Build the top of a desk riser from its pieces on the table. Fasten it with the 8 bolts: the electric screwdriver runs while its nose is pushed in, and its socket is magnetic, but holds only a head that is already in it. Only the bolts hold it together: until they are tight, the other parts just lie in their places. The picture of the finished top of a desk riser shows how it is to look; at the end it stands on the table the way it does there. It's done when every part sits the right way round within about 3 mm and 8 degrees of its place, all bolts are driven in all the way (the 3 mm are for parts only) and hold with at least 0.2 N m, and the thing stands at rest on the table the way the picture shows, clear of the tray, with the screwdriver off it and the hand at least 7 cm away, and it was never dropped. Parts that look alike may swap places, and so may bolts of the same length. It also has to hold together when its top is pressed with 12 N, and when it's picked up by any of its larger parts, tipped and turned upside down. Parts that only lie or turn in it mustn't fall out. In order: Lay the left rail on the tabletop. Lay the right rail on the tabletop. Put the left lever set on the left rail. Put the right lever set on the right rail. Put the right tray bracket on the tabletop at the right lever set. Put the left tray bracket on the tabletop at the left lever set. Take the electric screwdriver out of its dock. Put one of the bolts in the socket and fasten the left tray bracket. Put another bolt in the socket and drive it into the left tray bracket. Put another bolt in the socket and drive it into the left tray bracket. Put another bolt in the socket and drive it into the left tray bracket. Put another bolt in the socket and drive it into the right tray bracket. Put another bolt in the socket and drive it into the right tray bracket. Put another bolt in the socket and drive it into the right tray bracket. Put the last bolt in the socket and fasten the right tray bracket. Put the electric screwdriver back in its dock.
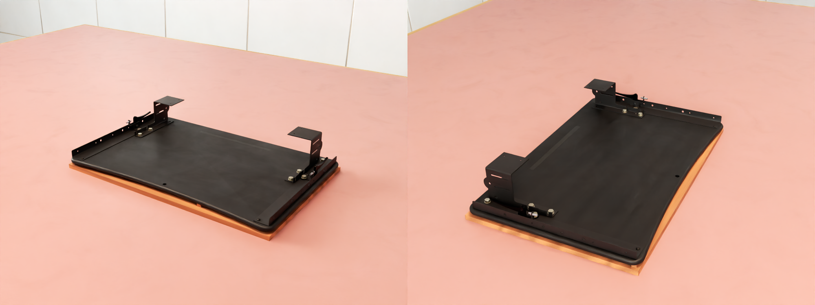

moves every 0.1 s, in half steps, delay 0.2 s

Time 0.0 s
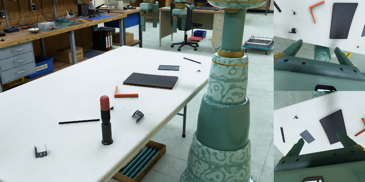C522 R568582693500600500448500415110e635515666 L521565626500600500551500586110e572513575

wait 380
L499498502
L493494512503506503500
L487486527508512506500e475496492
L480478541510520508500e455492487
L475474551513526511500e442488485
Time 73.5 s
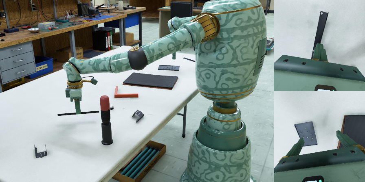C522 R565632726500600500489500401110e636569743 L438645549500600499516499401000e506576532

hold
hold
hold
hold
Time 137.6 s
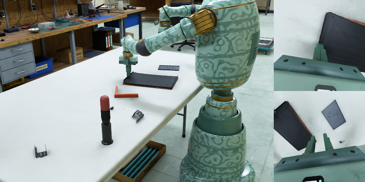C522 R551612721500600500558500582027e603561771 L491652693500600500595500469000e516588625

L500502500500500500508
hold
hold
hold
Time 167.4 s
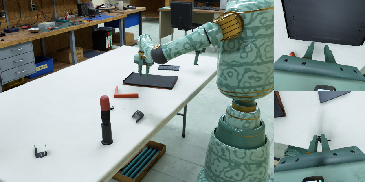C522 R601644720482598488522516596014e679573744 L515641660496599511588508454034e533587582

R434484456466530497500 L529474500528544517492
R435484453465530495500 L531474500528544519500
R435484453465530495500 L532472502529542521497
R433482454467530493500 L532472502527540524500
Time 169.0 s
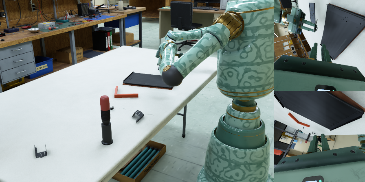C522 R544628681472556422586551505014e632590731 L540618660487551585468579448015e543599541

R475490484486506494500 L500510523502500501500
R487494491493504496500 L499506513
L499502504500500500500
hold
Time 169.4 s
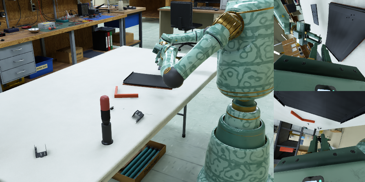C522 R535625676470546416590542491014e624592725 L541619665487546588460579453015e544602545

hold
hold
hold
hold
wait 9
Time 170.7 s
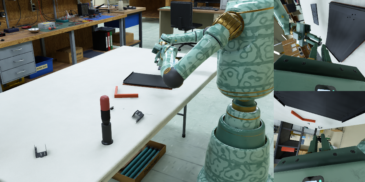C522 R534625675470545416590542490014e623592725 L541620666487546588460579453015e544602546

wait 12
L501500504
L501504510
L500506516
L500508521
L500510523
L500510523500498500500e509518525
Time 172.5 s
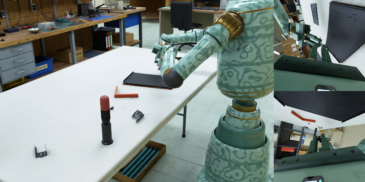C522 R534625675470545416590542490014e623592725 L541620668487546588460579453015e544603548

L499508519
L498506515
L499504511
L500502506
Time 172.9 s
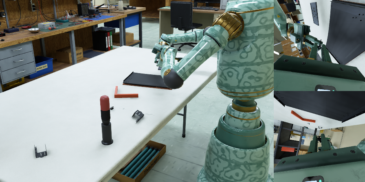C522 R534625675470545416590542490014e623592725 L541623672487546588460579453015e545606553

hold
hold
hold
hold
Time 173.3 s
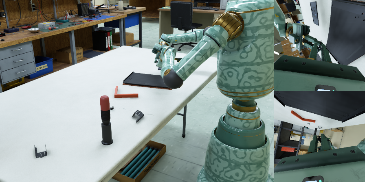C522 R534625675470545416590542490014e623592725 L540623674487546588460579453015e545606554

L502500499
hold
L502498499500500500485
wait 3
R502500499500500500514
R502500499500500500509
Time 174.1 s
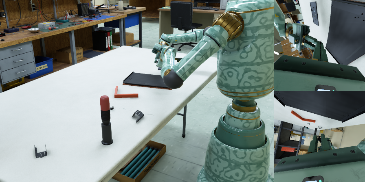C522 R534625675470545416590542490014e623592725 L540624674487546588460579453001e546606554

hold
hold
R501498502
R504494507
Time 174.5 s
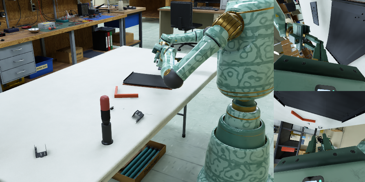C522 R535625675470545416590542490023e624592725 L540623674487546588460579453001e546606554

R507488517
R509484525
R510482528e509482516
R510482528
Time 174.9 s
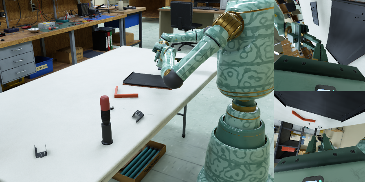C522 R535624677470545416590542490023e624591726 L540623674487546588460579453001e546606554

R509482525
R509488518
R508494512
hold
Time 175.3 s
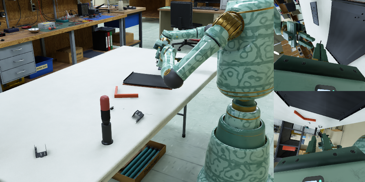C522 R537620684470545416590542490023e626588729 L540623674487546588460579453001e546606554

R500498500
hold
hold
hold
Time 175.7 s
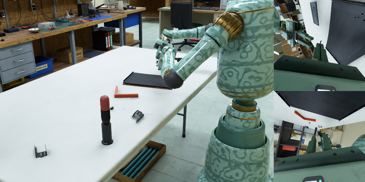C522 R538620685470545416590542490023e627588730 L540623674487546588460579453001e546606554

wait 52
R502500501502500499500 L502500499499502502500
R504500505506498500500 L505502496493504506500
R507502511511496503500 L509506493487508512500
R511502518519494503500 L516510489478514518500
R513504525526492505500 L522514488471520524500
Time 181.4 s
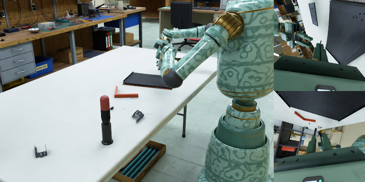C522 R538620685471547417590542492023e627587730 L541624674487548587457576451001e545605554

R516504535533488506500 L523516485468524527500
R519506538535486505500 L525518485466526528500
R519506540536484504500 L526518482464528528500
R519504540536484504500 L526518480464530527500
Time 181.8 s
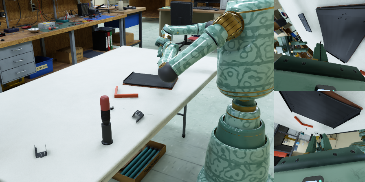C522 R541622692474562426589546508023e628583733 L545627671489563577437555446001e540600557

R517504541536482504500 L526518480463534525500e480472539
R517502541536482503500 L526518482465536522500
R519502538536480503500 L526518482464536520500
R519504538534480501500 L526516482464536518500
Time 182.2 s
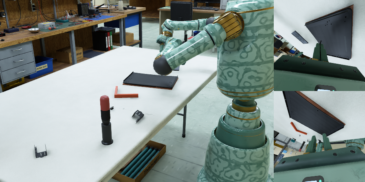C522 R545623701480579443585544531023e629578736 L550632667491579560416527452001e535593564

R519504540535480499500 L528516482465538516500
R520504542534480497500 L526516480466540513500
R520502542534478497500e498474507 L524516481466542511500
R519500540534478495500 L526514482465542508500
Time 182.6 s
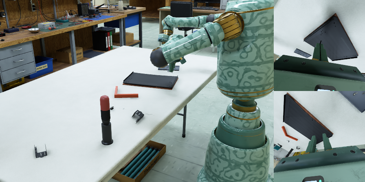C522 R549624708486590459579535550023e629573737 L555635664493590543405507470001e532587574

R519500540531478493500 L526514482466542505500
R519500540531478493500 L526514482468542505500
R516500537529480494500 L526512480469540502500
R514500529523484494500 L520510484475534501500
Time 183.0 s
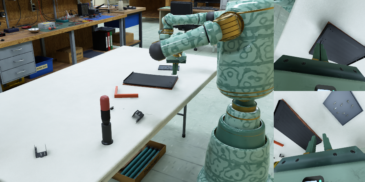C522 R554625719495599484569516571023e628569738 L560639659497598518400496505001e531582584

R510500520515488496500 L515506488482524501500
R506500513510492497500 L510504491487514499500
R504498505506496498500 L507500496494508500500
L501500498
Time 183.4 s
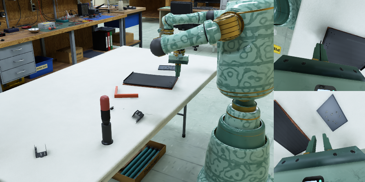C522 R556626724499600498562503579023e628567738 L564641656498600503404497526001e532579592

hold
hold
hold
hold
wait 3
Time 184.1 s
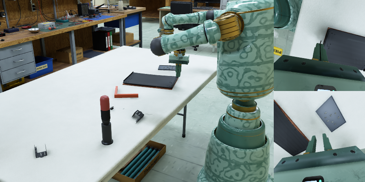C522 R557626725500600500560500580023e628566738 L564641656498600500405498530001e532579593

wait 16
L496500501
L490502503
L483506505
L475512507499500498500
L472518506
L477520506502500499500
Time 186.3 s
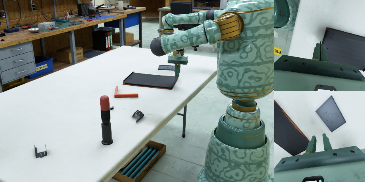C522 R557626725500600500560500580023e628566738 L563641656498600500405498530001e533579592

L485522504
L494522502
L498518501
L500510500
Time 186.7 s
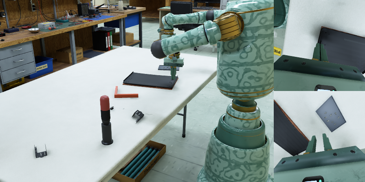C522 R557626725500600500560500580023e628566738 L557646658500600500405500530001e533582591

L500506500
hold
hold
hold
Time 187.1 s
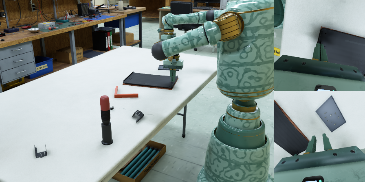C522 R557626725500600500560500580023e628566738 L557649658499600500405499530001e534584591

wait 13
L502500499
L502502499
L501504498
L501504498
hold
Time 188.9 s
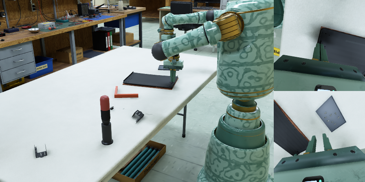C522 R557626725500600500560500580023e628566738 L557649658499600500405499530001e534584591

hold
L500500500
L499500498
hold
L501500498
L504500499
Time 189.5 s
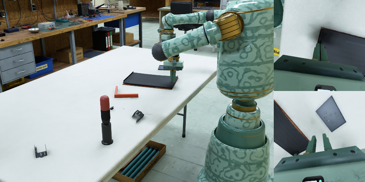C522 R557626725500600500560500580023e628566738 L557650658499600500405499530001e534585591

L504500501
L502500501
L501500502
hold
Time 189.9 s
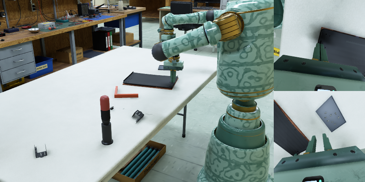C522 R557626725500600500560500580023e628566738 L557650658499600501405499530001e534585591

L499500502
L498500501
hold
L499498498
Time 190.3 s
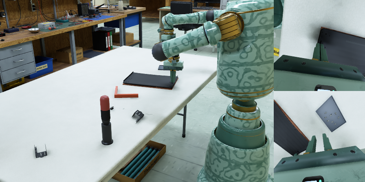C522 R557626725500600500560500580023e628566738 L557650658499600500405499530001e534585591

hold
L501500498
hold
L502500499
hold
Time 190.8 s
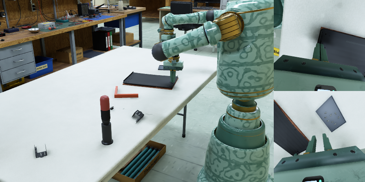C522 R557626725500600500560500580023e628566738 L557650658499600500405499530001e534585591

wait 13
L500502500
hold
hold
hold
hold
hold
hold
hold
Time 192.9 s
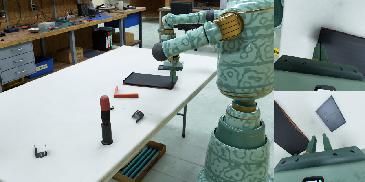C522 R557626725500600500560500580023e628566738 L557650658499600501405499530001e534585591

hold
L501502498500500500514
L501502498500500500508
L500500500
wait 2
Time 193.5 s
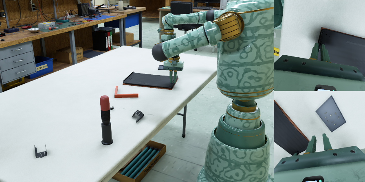C522 R557626725500600500560500580023e628567738 L557651657499600500405499530008e534585591

L502494499
L502488499500500500507
L499480498
L499474498500500500522
L501468498
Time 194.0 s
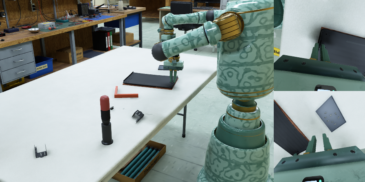C522 R557626725500600500560500580023e628566738 L557650658499600500405499530009e534585591

L501466498500500500515
L502472499
L502480499
L502488499
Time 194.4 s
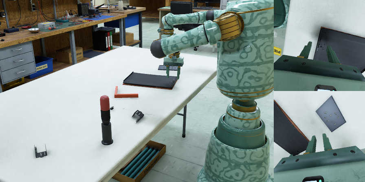C522 R557626725500600500560500580023e628566738 L557643657499600501405499530052e532580591

hold
hold
hold
hold
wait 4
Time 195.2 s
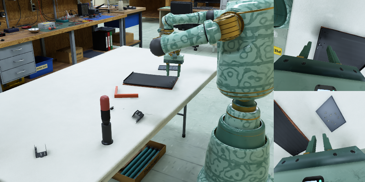C522 R557626725500600500560500580023e628566738 L557641657499600501405499530052e532579591

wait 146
L499500498500498500505
L489498491500490500500
L477496477500480500500
L459496464499466498500
L445496451499454498507
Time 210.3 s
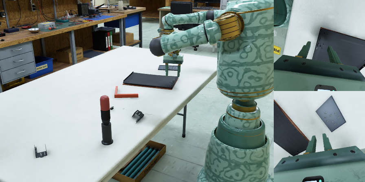C522 R557626725500600500560500580023e628566738 L556641656499600500404499527057e531579590

L434492439500444500500
L428490433500438500505
L427490431500436500500
L428494433499438498505
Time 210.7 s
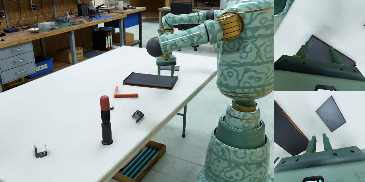C522 R557626725500600500560500580023e628566738 L543639645500600501401500489069e528576578

L428496433499438498500
L427496431498438501504
L425496429498438501500
L424496426499438498500
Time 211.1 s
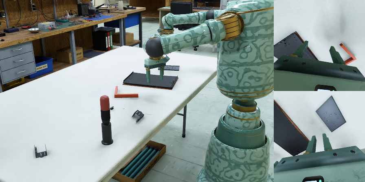C522 R557626725500600500560500580023e628566738 L530638632501600501413501450074e526572561

L423494424499436498500
L424492426498438501500
L422494428498438501500
L425496429498438499505
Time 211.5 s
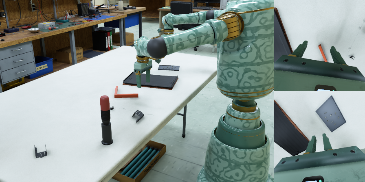C522 R557626725500600500560500580023e628566738 L512637614501600501451501413078e528569547

L425496429498436499500
L425494429498436501497
L425494431498438501500
L426494433498438501500
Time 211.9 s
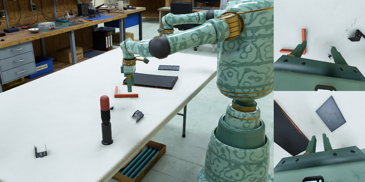C522 R557626725500600500560500580023e628566738 L497637601502600500490500400083e530567539

L431494438498442501500
L439494444498448501500
L452496455498460501500
L467498470500474500500
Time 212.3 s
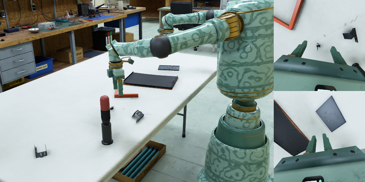C522 R557626725500600500560500580023e628566738 L482636588503600500535499406080e530565538

L484498486500488500500
hold
L500498500499500502500
hold
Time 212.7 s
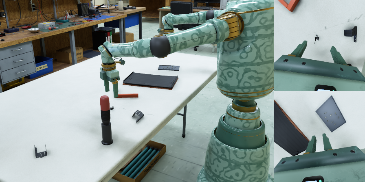C522 R557626725500600500560500580023e628566738 L474635581503600501555499416080e530566539

hold
hold
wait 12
L502498499500500500483
L502508501
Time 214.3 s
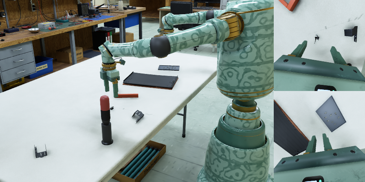C522 R557626725500600500560500580023e628566738 L474635581502600500555499416080e530565539

L505522503500500500460
L507540504500500500469
L508554506500500500479
L508560508
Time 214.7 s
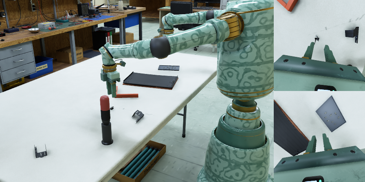C522 R557626725500600500560500580023e628566738 L474638581502600500554499416032e530566539

L508556508e499520519
L506546507500498500500
L503532503
L502522501
